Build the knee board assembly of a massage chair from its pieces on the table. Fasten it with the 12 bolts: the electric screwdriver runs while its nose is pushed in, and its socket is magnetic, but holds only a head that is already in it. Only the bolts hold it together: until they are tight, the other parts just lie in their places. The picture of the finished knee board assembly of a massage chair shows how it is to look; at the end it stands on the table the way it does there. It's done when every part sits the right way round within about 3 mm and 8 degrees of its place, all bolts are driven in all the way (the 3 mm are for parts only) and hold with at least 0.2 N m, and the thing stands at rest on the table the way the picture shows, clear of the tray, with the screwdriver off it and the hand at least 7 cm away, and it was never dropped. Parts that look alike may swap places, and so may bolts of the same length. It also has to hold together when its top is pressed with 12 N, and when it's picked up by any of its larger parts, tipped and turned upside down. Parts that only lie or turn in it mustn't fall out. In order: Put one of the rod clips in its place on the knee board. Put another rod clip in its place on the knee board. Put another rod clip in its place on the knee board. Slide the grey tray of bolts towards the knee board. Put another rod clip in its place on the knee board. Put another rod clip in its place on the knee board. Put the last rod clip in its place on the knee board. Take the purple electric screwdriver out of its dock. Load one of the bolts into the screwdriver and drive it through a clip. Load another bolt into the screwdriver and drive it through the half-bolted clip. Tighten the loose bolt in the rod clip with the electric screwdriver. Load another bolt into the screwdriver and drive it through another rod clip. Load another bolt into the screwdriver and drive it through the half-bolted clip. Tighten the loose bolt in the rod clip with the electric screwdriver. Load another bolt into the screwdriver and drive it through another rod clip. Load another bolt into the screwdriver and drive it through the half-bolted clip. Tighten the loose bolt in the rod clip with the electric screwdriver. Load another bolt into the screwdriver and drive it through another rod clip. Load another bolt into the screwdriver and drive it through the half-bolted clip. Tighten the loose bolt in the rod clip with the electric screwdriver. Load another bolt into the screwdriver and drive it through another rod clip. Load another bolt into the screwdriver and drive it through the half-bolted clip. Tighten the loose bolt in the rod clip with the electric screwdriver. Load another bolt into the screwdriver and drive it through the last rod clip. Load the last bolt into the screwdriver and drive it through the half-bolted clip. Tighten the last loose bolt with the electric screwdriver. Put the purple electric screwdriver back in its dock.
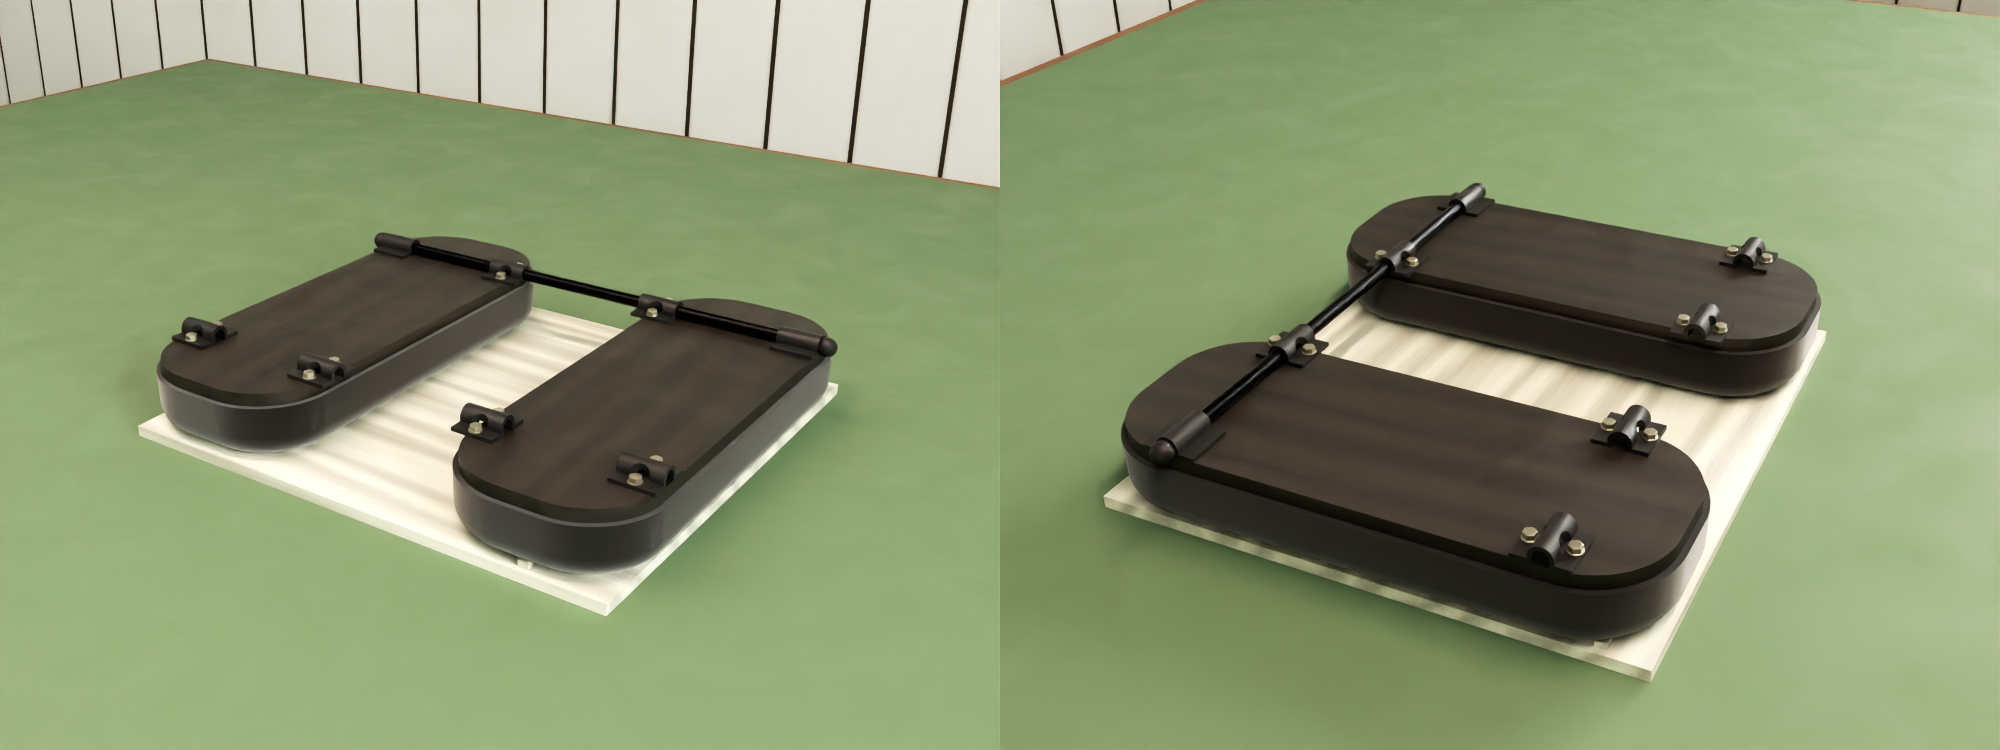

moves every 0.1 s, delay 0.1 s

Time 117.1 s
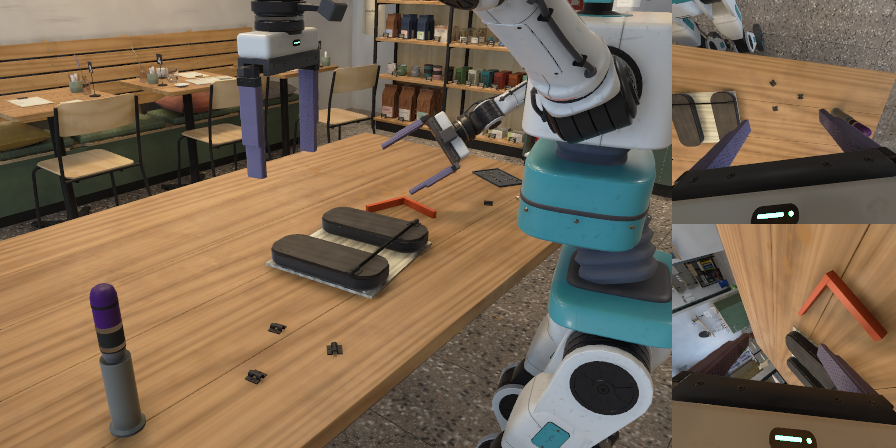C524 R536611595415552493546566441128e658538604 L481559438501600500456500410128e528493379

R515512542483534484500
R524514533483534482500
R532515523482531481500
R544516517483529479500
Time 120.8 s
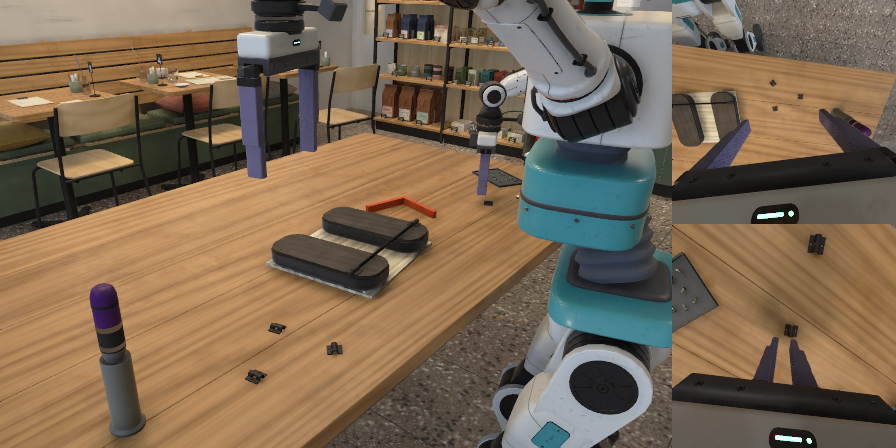C524 R599634612500600501474500404021e666536600 L481559438501600500456500410128e528493379

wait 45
R502502498
R505505495
R508508492
R509511490
R507511493
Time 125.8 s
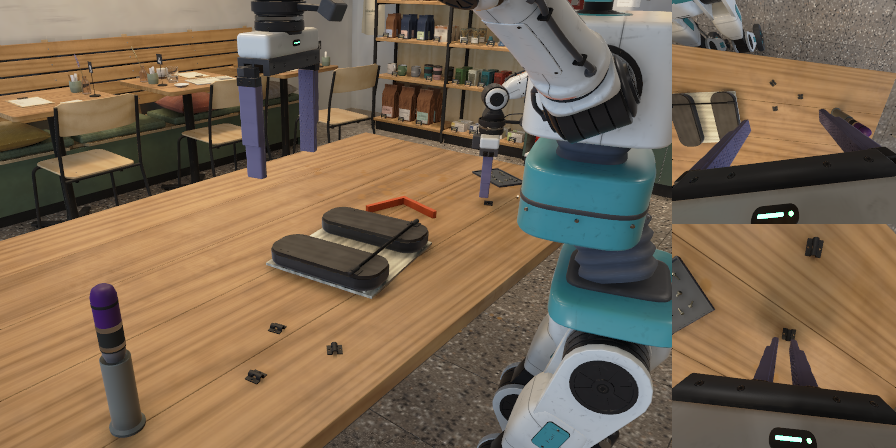C524 R601637609500600501474500404021e668536599 L481559438501600500456500410128e528493379

R503510497
R500507499
hold
hold
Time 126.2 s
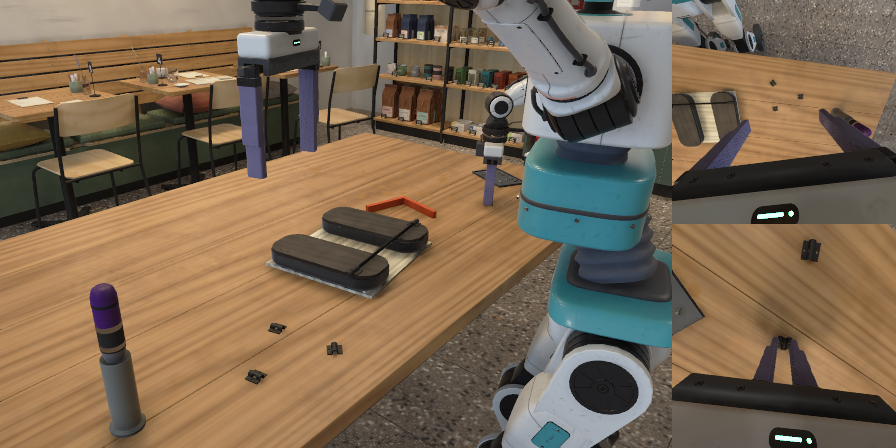C524 R603641608500600501474500404021e667536600 L481559438501600500456500410128e528493379

R500500501500500501479
hold
hold
hold
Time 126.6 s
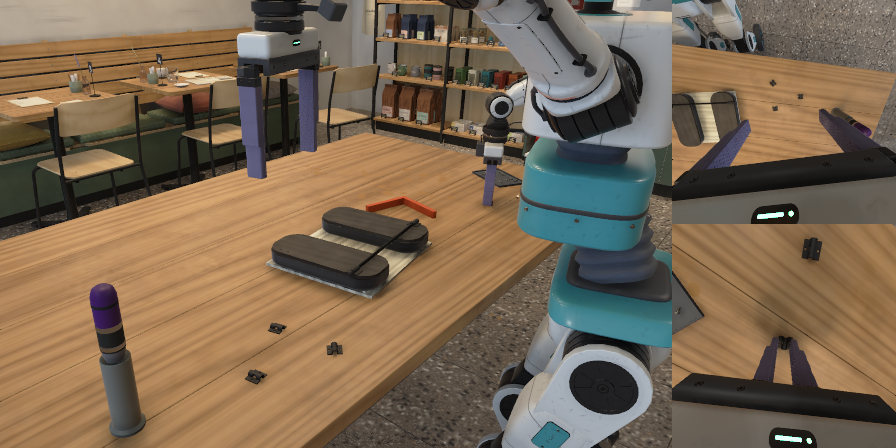C524 R603641608499600500474500403016e668536600 L481559438501600500456500410128e528493379

R500500500
hold
hold
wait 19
R500496500
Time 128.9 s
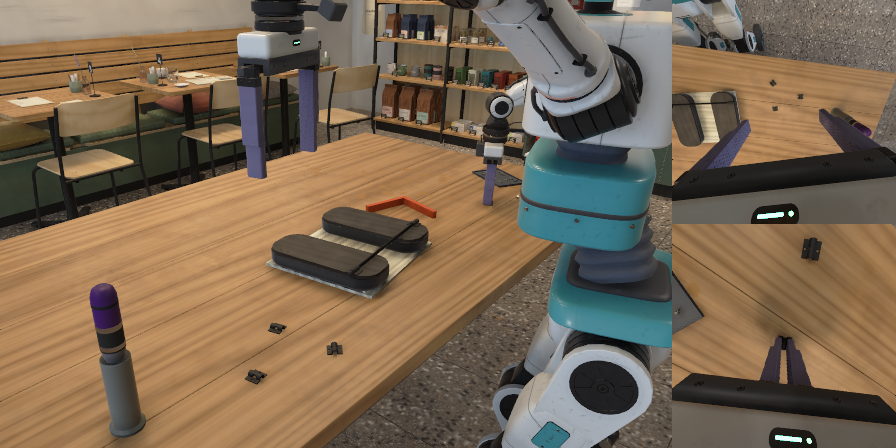C524 R602641608499600500474500404010e668536600 L481559438501600500456500410128e528493379

R500487500
R498475497500498500500
R495463493499496500500
R489457488499492499500
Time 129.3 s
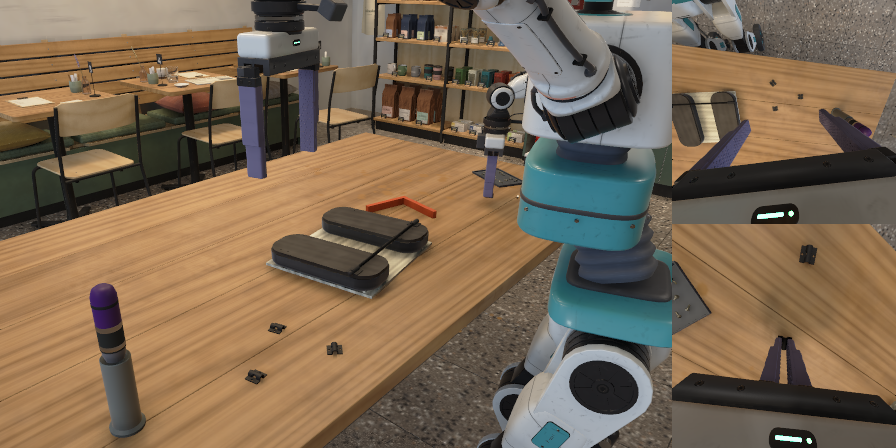C524 R601630607499600500477500403010e672535597 L481559438501600500456500410128e528493379

R482458481500488499500
R476462475500485499500
R473467470500483500500
R471472466499483500500
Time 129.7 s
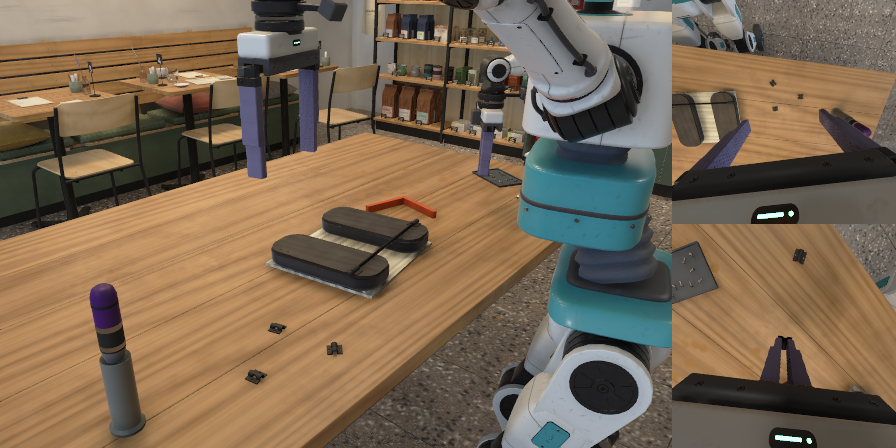C524 R592613596499600501498501400010e667535600 L481559438501600500456500410128e528493379

R468477464499484500500
R466483463499484500500
R466488462500483500500e450489515
R466491461500483500500 Le500500500
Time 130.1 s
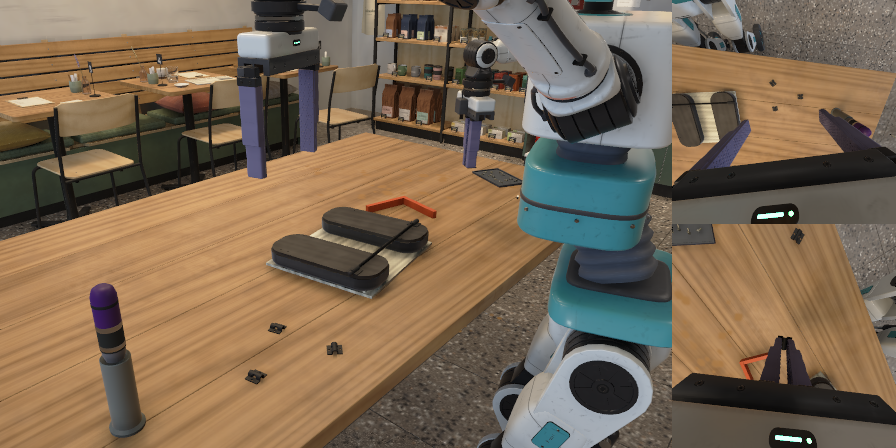C524 R580606582499600500519500402010e654533605 L481559438501600500456500410128e528493379

R464494460499484500500e442488508
R464496460499484500500 Le501503500
R465496461500484501500e441488497
R467500460499484501500
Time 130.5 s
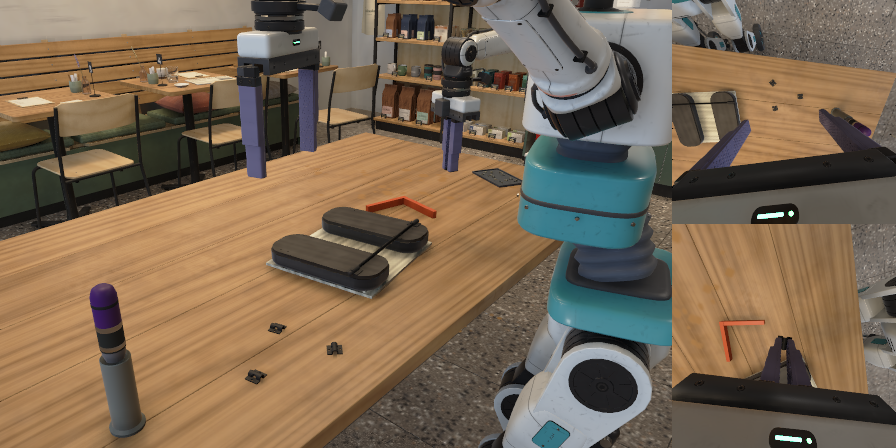C524 R563603562500600500546500411010e622528608 L481559438501600500456500410128e528493379

R465501461499484501500
R466506461499484500500
R465507461500483501500e447499479
R466510460500483501500
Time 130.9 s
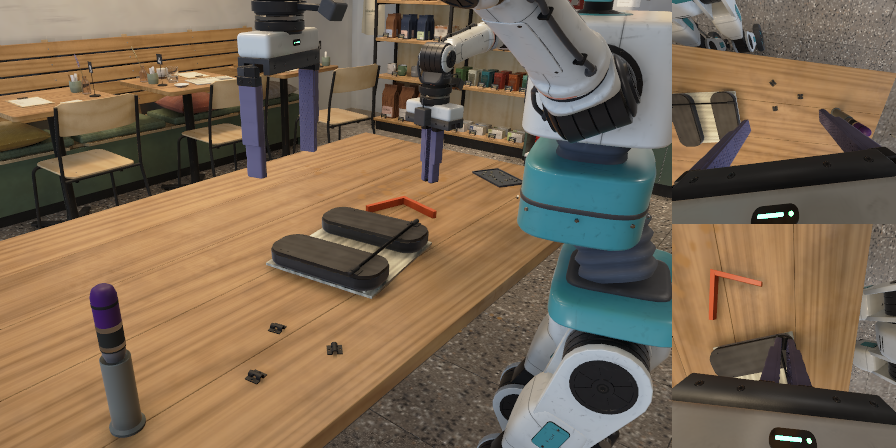C524 R548605545500600500566500425010e597527601 L481559438501600500456500410128e528494379

R466513461499484501500
R467517463499485501500
R470521468500487501500
R476523475500490501500e473511476
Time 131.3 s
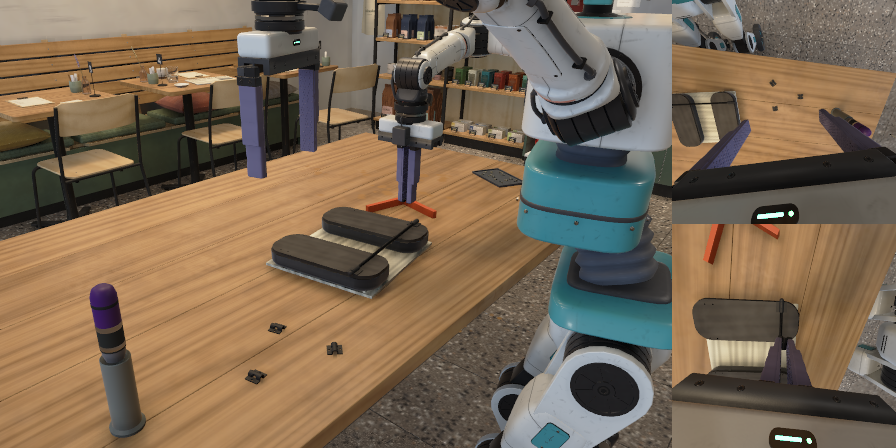C524 R534612529501600500582500442010e578531588 L481559438501600500456500410128e528494379

R484524483499494501500 Le499498499
R491522491499497501500
R496519497
R500514500
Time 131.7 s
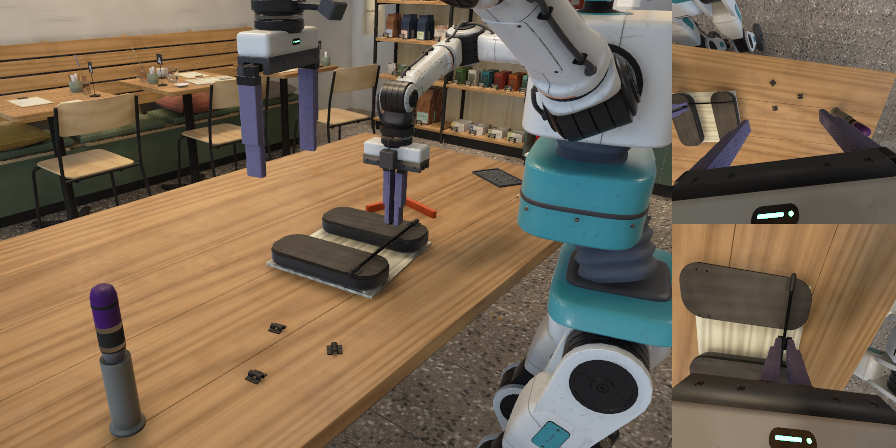C524 R530622524500600499585499447010e572535583 L481559438501600500456500410128e528493379

R500505501
hold
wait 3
R500500500
hold
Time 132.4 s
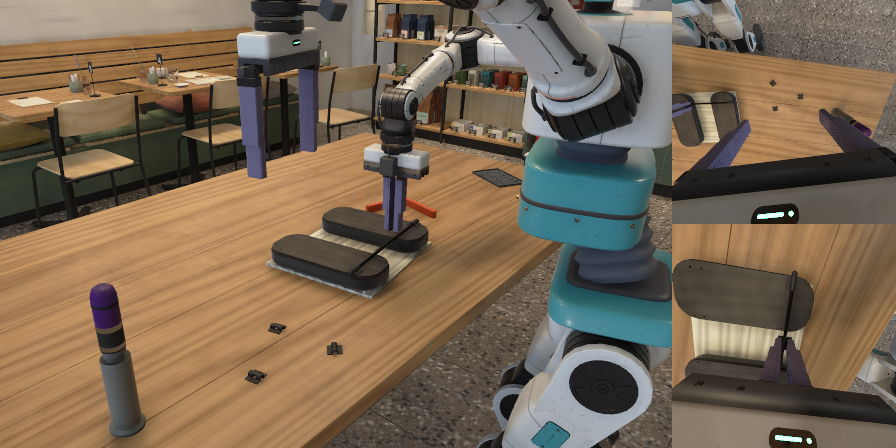C524 R530623524500600499585500447010e572536583 L481559438501600500456500410128e528493379

hold
R500500500500499500500
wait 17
R503504503501501500500
R506507507
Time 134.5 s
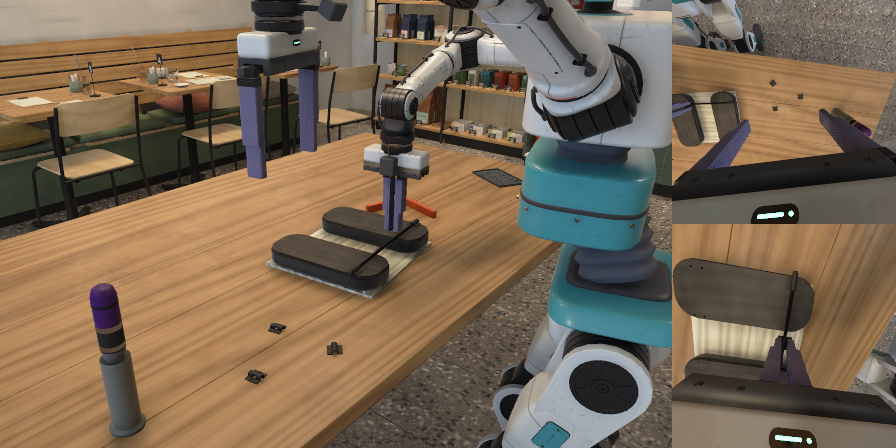C524 R530623524500600499585500448010e573536583 L481559438501600500456500410128e528493379

R507510509501500499500
R507511509501500499500
R504510506
R501508502
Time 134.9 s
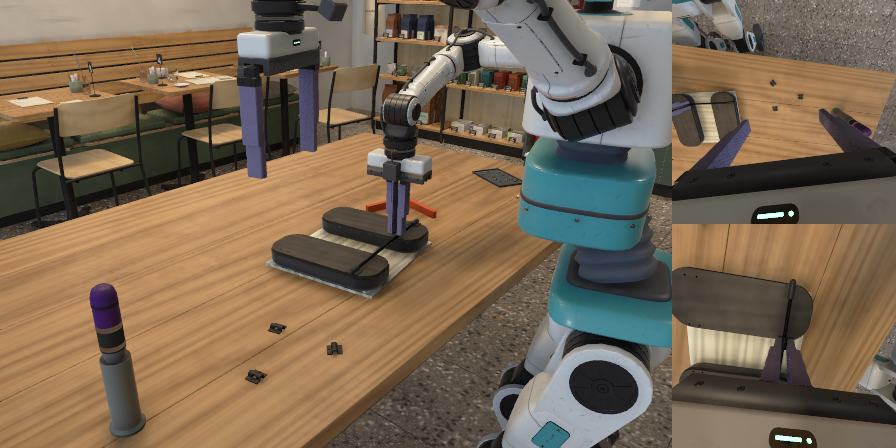C524 R533628528501600501585500447010e575538585 L481559438501600500456500410128e528493379

hold
hold
hold
hold
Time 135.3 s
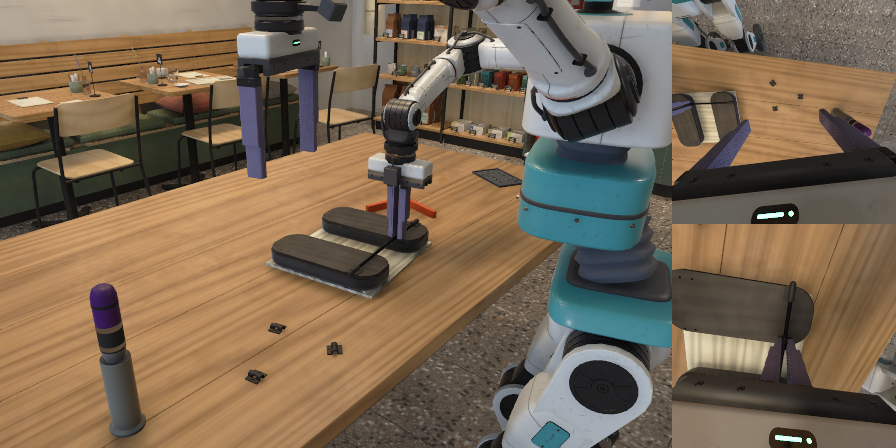C524 R532629528500600501585500447010e574539585 L481559438501600500456500410128e528493379

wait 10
R500501500
hold
R501501500
R501501500500500500514
R501501500500500500510
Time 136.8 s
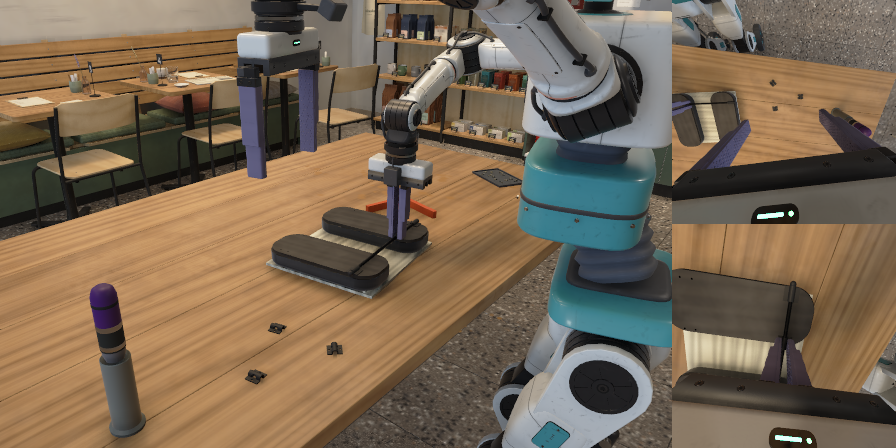C524 R532630528500600501585500447010e574539585 L481559438501600500456500410128e528493379

hold
hold
hold
hold
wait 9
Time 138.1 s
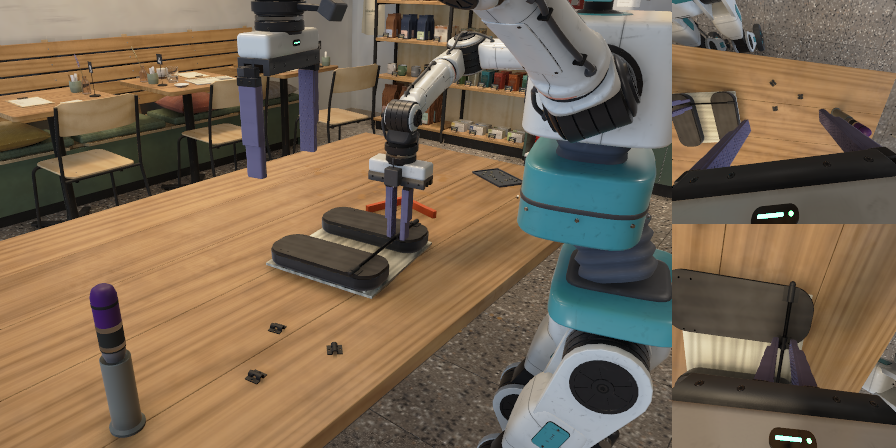C524 R533630528500600501585500447020e574539585 L481559438501600500456500410128e528493379

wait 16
R500500500500500500505
R499499500498500501500
R498498499494500504500
R498498499490500506500
R498498499488500507500
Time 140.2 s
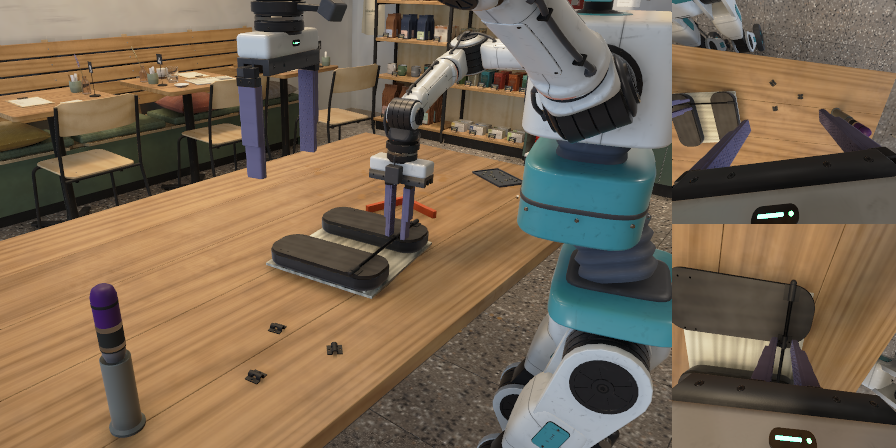C524 R532629527495600493585500447025e579540589 L481559438501600500456500410128e528493379

R497498499487500508500
R497498498487500509500
R498498498487500509500
R498499499487500508500
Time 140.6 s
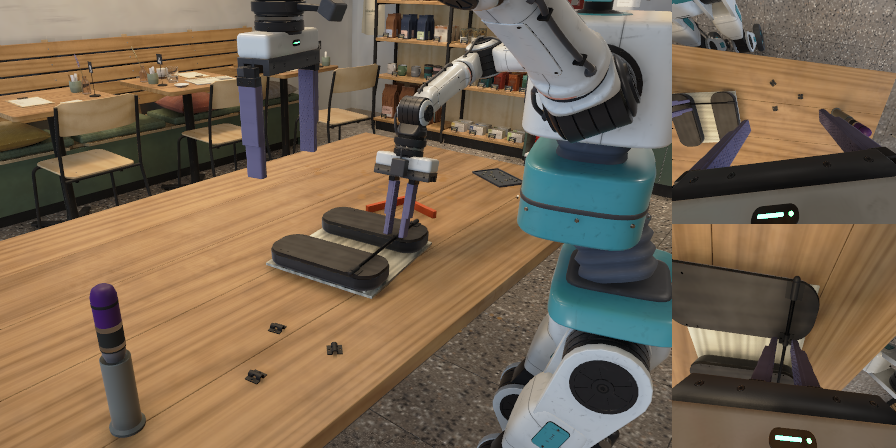C524 R531628527483595474585501447025e591544598 L481559438501600500456500410128e528493379

R499500499490500506500
R500502500494500504500
R500503500497500502500
hold
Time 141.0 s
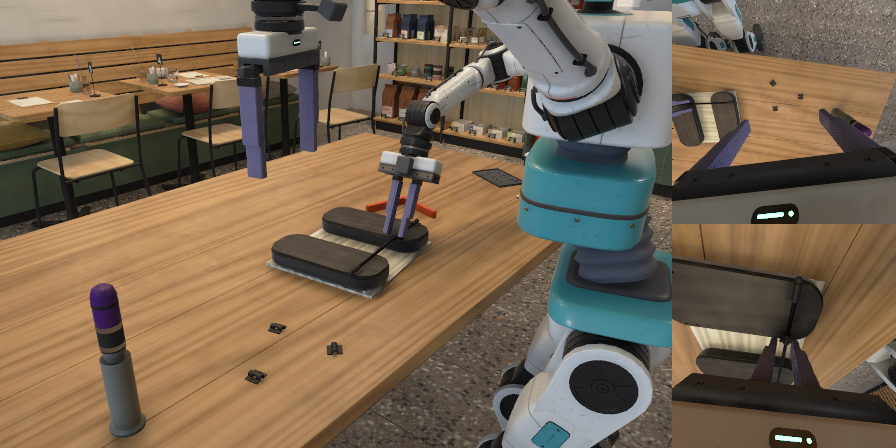C524 R531628527477590464585501447025e598546601 L481559438501600500456500410128e528493379

hold
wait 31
R502499498
R503497497
R503499497
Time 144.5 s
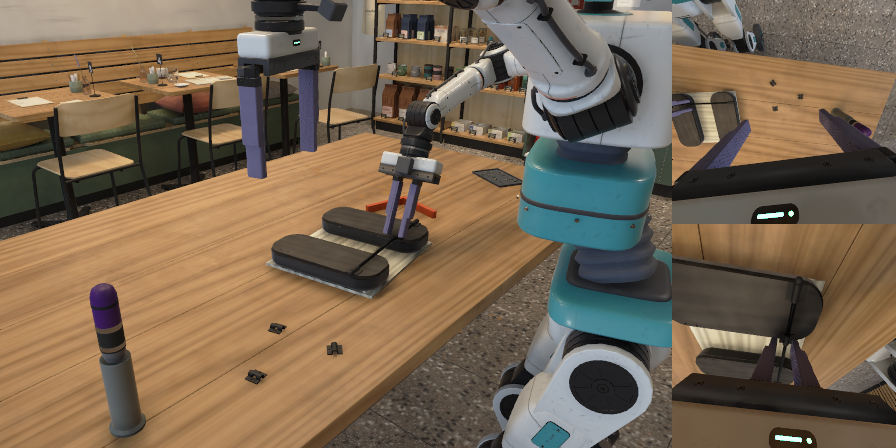C524 R531628527477590464585500447025e598546601 L481559438501600500456500410128e528493379

R503502498
R502503499
hold
hold
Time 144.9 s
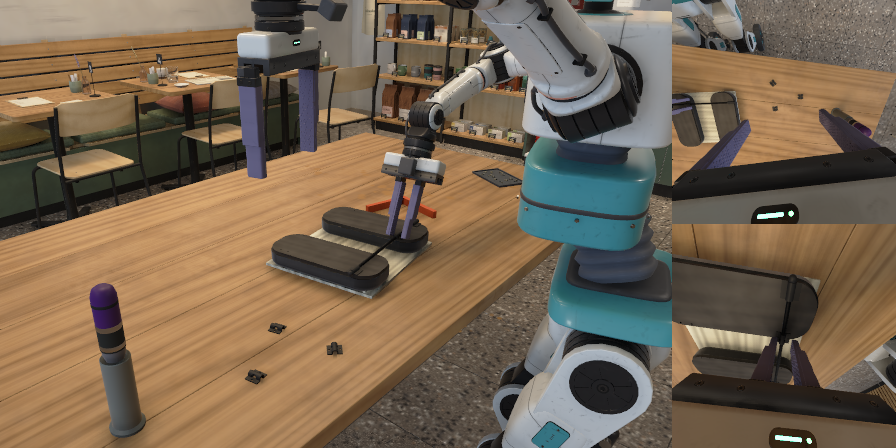C524 R532628526477590464585500447025e599547601 L481559438501600500456500410128e528493379

hold
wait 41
R500499500
R500496501
R500495500
